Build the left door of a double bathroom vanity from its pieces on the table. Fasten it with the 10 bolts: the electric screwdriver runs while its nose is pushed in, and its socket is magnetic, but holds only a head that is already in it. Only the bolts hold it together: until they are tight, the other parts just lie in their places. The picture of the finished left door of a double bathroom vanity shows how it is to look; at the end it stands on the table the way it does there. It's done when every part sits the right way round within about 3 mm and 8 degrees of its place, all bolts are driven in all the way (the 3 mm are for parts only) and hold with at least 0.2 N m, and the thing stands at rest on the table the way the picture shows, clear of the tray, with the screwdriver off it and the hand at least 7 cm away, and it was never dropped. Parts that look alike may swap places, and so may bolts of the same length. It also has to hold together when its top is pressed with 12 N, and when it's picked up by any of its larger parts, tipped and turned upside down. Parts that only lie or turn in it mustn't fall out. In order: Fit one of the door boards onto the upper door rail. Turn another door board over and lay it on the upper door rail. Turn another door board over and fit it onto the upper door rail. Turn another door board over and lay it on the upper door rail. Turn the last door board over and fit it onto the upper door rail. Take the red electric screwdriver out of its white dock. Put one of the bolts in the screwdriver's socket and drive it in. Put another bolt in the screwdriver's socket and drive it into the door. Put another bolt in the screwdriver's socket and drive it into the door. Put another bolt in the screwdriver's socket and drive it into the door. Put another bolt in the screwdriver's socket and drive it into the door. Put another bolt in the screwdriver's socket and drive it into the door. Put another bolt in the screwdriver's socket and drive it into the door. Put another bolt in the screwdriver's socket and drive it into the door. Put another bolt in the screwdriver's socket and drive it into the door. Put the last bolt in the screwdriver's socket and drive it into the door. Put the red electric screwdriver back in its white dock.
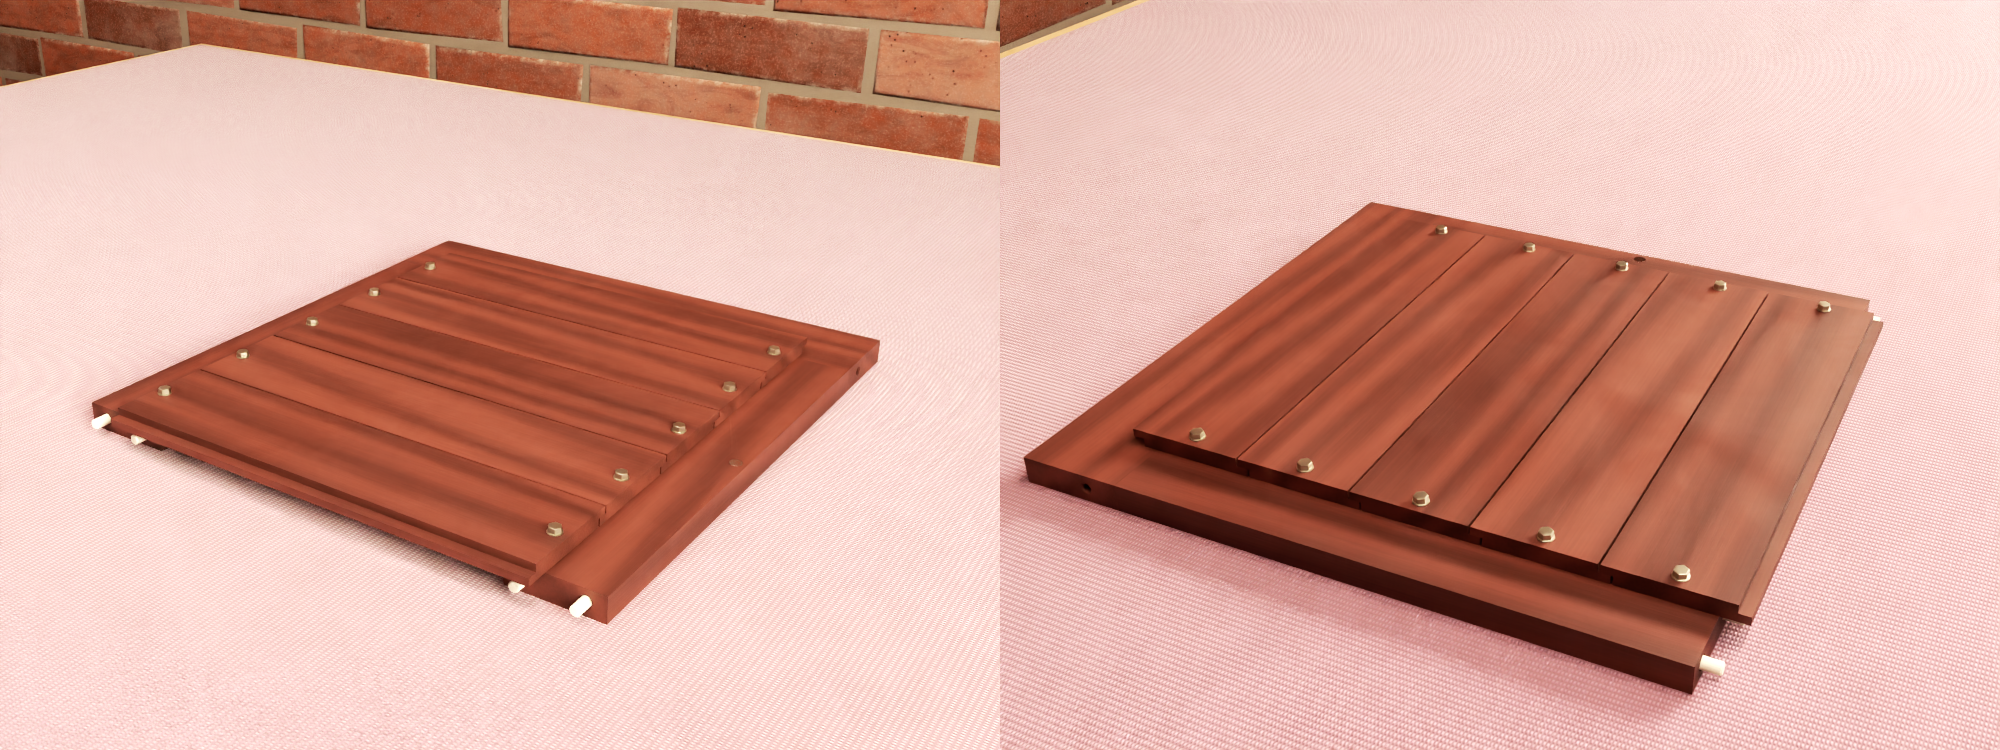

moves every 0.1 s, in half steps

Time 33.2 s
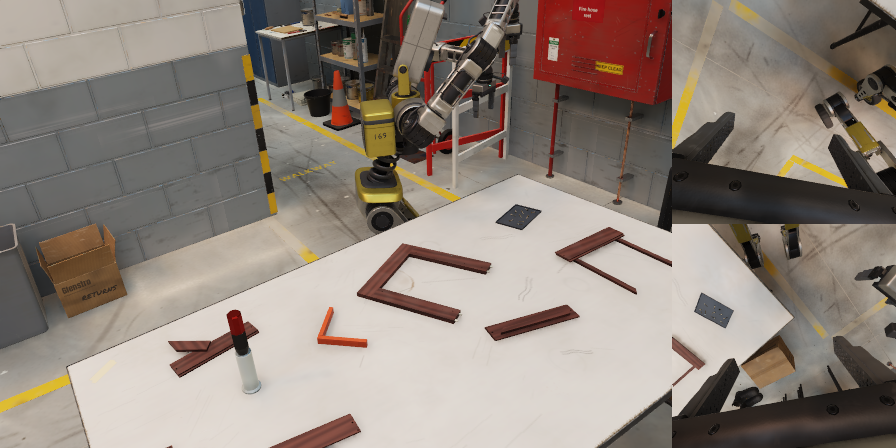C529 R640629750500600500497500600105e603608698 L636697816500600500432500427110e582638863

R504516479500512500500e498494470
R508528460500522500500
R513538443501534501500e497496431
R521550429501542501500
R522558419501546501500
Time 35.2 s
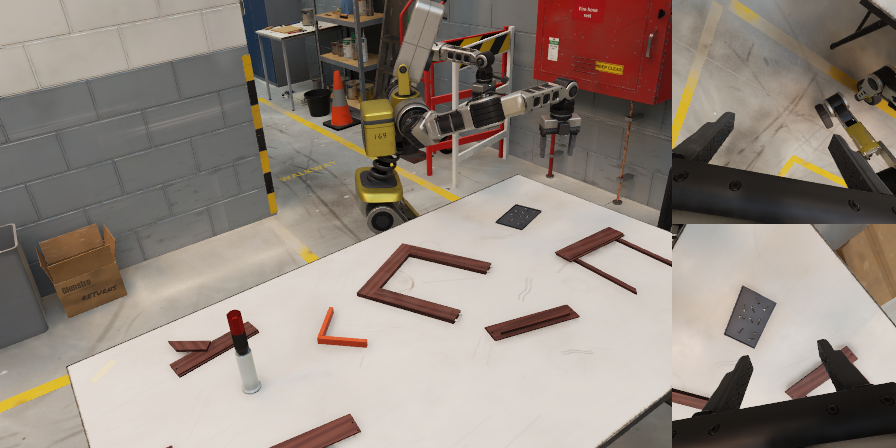C529 R659689666498600503600503492076e594635634 L636697816500600500432500427110e582638863

R519560419500550503500
R519558419500548500500e497542480
R521560418499548501500
R522562416499550501500
R524562417499550501500
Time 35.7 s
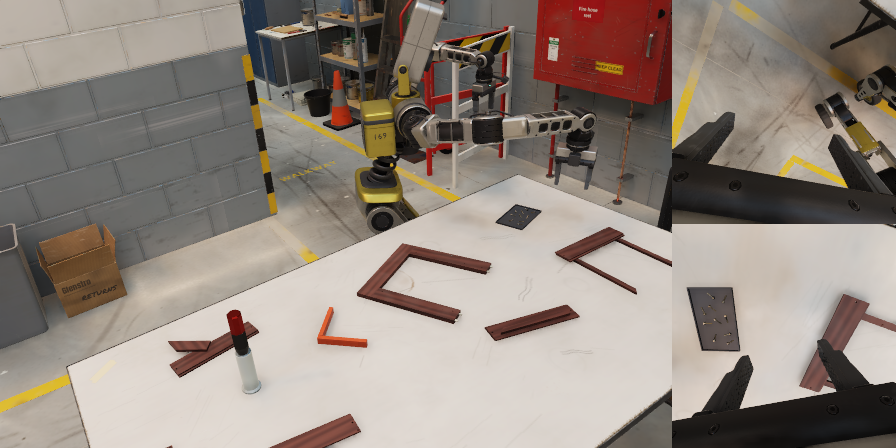C529 R664705643497600504584505447076e595645630 L636697816500600500432500427110e582638863

R522562416500550503500
R522562416499548501500
R522556425499544501500
R520548436499536501500
R516532454500526500500
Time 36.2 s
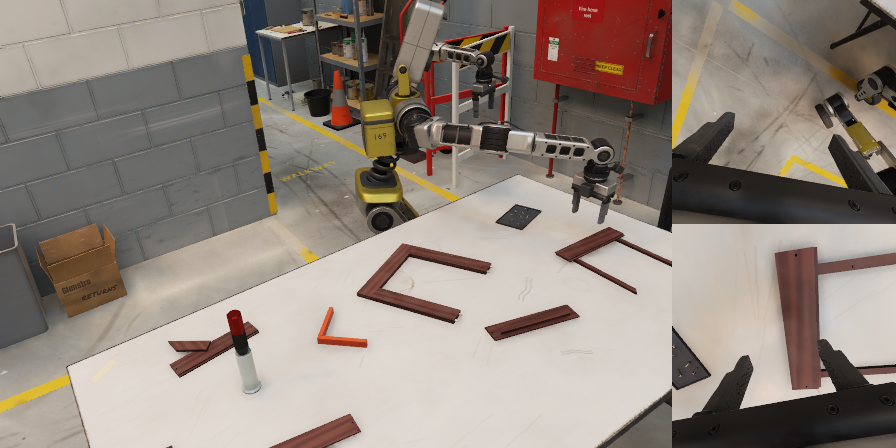C529 R670721622496600505554507416076e602655634 L636697816500600500432500427110e582638863

R511518471499516499500
R504508487
hold
R500500500500500500500
hold
hold
